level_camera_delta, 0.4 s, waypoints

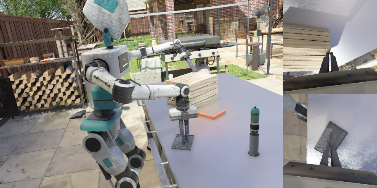R 157 585 1071, 0 100 0, 100 0 7, 9. L 385 413 1871, 45 84 -31, 58 0 82, 6. Base. Camera 1380, -3 29 96, 99 11 0

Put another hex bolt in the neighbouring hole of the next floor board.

R500500500500500500501 L500505500500500500494 B500500500
